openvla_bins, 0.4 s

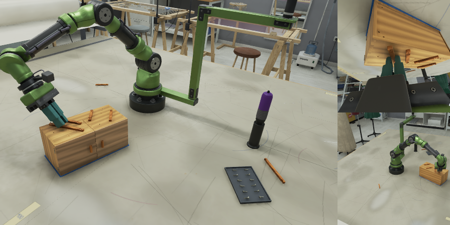R -338 28 799, 50 80 33, 20 -48 85, 8. Camera 1348, 6 -86 -51

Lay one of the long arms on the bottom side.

129 129 128 128 128 128 52
